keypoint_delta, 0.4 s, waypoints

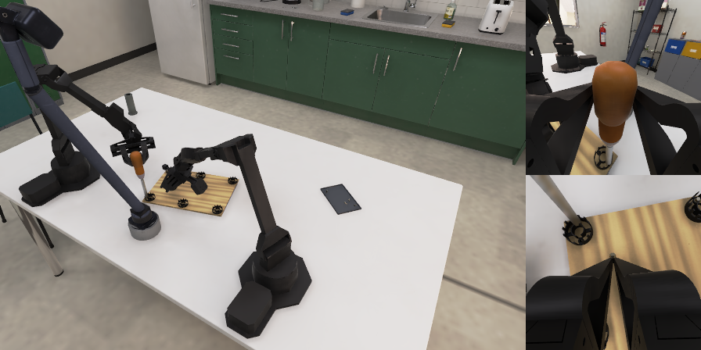R -350 838 987, -50 85 19, 37 0 93, 2. L -427 696 957, 40 14 -91, -92 0 -40, 36. Camera 1633, 0 62 79, 100 0 0

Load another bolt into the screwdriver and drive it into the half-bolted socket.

R497513503501500504498500496 L500500500504500502496500499
